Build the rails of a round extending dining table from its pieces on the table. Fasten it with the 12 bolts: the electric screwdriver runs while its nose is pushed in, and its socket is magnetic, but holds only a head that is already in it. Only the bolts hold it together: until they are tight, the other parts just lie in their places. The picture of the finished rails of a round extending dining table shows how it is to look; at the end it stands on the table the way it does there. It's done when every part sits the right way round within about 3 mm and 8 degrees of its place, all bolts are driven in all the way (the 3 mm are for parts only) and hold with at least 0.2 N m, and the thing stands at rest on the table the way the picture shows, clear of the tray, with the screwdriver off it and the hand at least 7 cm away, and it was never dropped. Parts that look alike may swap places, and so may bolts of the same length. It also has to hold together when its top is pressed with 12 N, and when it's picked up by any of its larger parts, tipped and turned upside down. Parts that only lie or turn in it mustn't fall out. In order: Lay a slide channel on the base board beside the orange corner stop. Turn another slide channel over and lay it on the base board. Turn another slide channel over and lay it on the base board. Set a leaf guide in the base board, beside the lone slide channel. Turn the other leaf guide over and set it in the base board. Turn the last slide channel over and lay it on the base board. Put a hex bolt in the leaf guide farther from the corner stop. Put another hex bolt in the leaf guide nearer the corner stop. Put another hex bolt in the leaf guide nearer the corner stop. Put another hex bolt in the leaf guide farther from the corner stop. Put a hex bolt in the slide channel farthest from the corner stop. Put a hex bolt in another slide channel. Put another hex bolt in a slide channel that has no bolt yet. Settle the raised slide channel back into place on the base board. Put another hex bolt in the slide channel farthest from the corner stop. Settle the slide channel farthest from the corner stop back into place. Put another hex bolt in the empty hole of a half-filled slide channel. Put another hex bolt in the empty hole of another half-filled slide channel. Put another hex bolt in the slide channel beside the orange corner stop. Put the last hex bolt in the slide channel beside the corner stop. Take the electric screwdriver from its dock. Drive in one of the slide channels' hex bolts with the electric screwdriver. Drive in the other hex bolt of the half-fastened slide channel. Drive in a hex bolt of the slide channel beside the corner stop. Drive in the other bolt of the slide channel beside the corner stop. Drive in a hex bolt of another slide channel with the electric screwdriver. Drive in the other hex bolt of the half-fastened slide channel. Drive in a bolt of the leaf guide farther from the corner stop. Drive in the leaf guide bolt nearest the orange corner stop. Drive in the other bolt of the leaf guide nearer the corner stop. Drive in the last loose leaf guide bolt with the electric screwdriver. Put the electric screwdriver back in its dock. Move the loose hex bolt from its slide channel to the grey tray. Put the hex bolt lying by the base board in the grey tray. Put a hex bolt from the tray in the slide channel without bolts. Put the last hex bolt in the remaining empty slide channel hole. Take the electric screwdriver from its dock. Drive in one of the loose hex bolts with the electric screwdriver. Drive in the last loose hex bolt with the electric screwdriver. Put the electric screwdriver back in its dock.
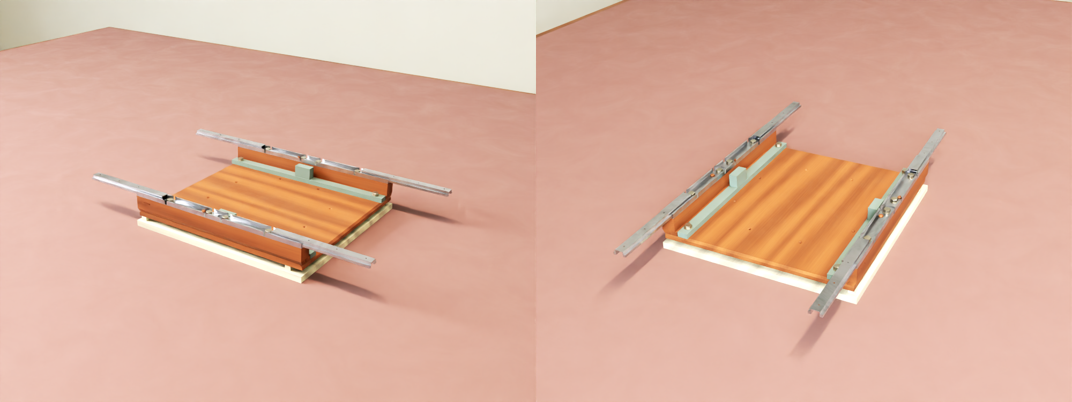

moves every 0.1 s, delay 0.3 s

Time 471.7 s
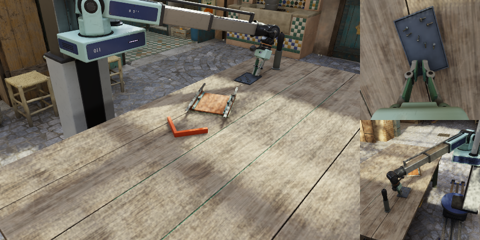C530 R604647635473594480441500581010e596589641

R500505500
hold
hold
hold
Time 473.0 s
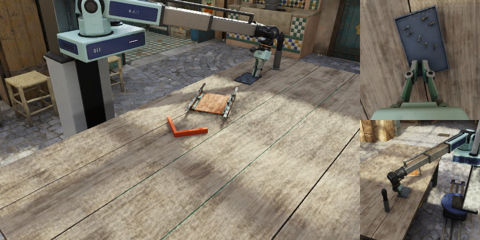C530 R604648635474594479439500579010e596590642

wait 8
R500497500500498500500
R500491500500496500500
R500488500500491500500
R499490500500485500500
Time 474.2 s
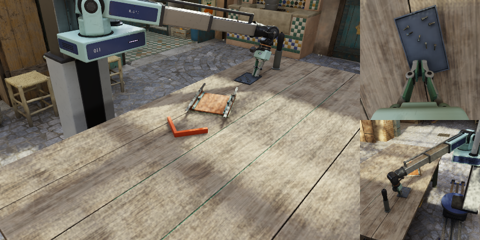C530 R604648635474594479439500579006e596590642

R499495499500480500500
R499498499499477500500
R499500499499476500500
R499500499500475500500
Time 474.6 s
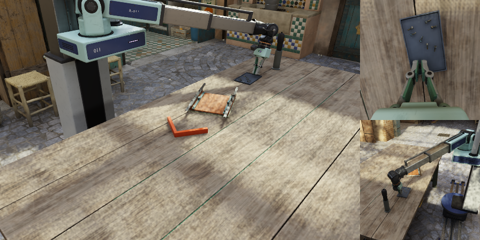C530 R604645635477594476428500569006e594587644

R499500499500475501500
R499500499500475500500
R499500499500475500500
R499500499500475500500
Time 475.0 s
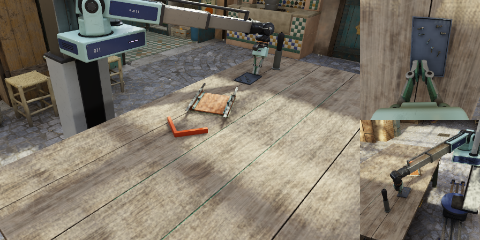C530 R604645634485594470411500546006e589587646

R499500499500476500500
R499500499499476500500
R499500499500478500500
R499500499500480500500
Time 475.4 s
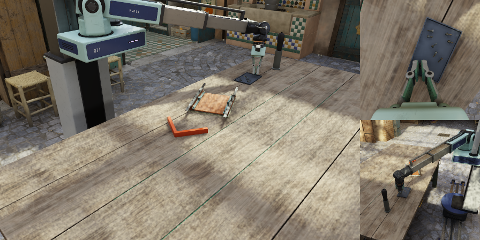C530 R603645634492594467403500523006e585587647

R500502499500483500500
R500504500500487500500
R500507500500491500500
R500509500
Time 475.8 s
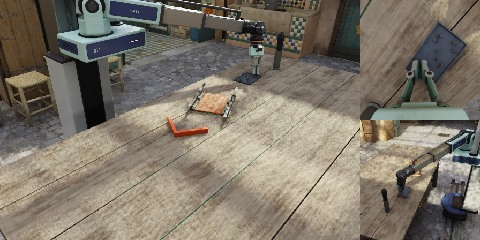C530 R603645634502594466400500496006e579587647

R499508500
hold
R500502500500500500506
hold
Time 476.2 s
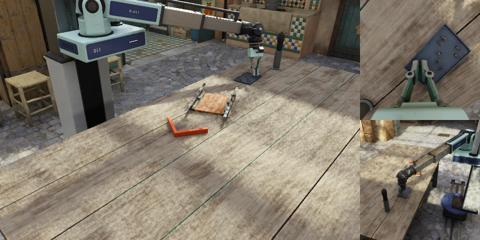C530 R603647634504594466401500488006e578588647

hold
hold
hold
hold
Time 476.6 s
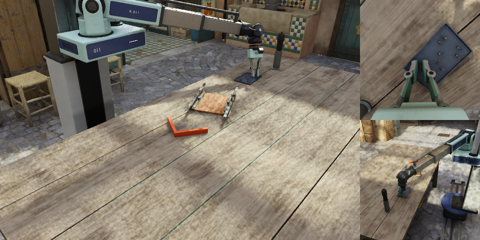C530 R603648634504594466401500488013e578589647

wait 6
R500498501498500500500
R500495501495500499500
R500494502490500499500
R500495502484500498500
R500498503480500498500
R500499503478500497500
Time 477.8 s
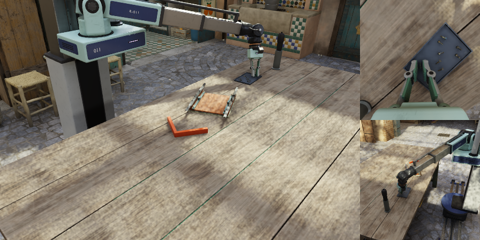C530 R603647634505593464401500488012e577589649

R500499503478500497500
R500499503478500497500
R500499504478500497500
R499498504477501497500
